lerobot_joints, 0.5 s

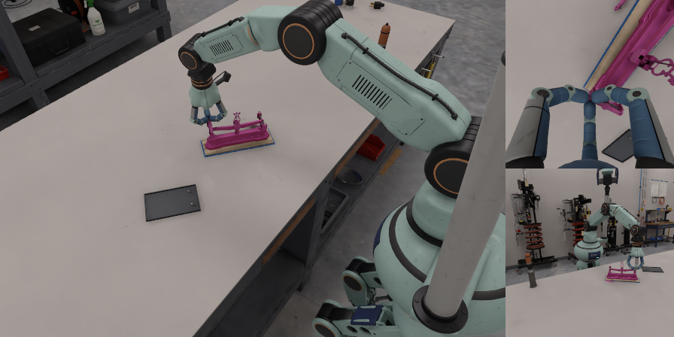R joints -1 53 60 -9 55 -136, 649 -15 86, 7 -12 -99, -79 60 -13, 6, tips 0 -11 132, 9 6 131, -9 5 131. Torso joints 253. Base. Camera -17 634 836, 42 -55 -73, -80 -60 -1
{"j1.pos": -1.3, "j2.pos": 52.6, "j3.pos": 59.7, "j4.pos": -8.8, "j5.pos": 55.1, "j6.pos": -136.4, "grip.pos": 4, "thumb_x.pos": 0.0, "thumb_y.pos": -10.5, "thumb_z.pos": 131.7, "index_x.pos": 9.3, "index_y.pos": 5.7, "index_z.pos": 131.5, "middle_x.pos": -9.5, "middle_y.pos": 5.5, "middle_z.pos": 131.1, "t1.pos": 253.0, "forward.pos": 0.0, "left.pos": 0.0, "turn_left.pos": 0.0}

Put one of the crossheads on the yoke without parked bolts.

{"j1.pos": -1.6, "j2.pos": 52.5, "j3.pos": 60.3, "j4.pos": -9.0, "j5.pos": 54.7, "j6.pos": -136.0, "grip.pos": 0, "thumb_x.pos": 0.0, "thumb_y.pos": -10.0, "thumb_z.pos": 131.5, "index_x.pos": 4.5, "index_y.pos": 5.5, "index_z.pos": 128.5, "middle_x.pos": -4.5, "middle_y.pos": 4.4, "middle_z.pos": 127.4, "t1.pos": 253.0, "forward.pos": 0.0, "left.pos": 0.0, "turn_left.pos": 0.0}
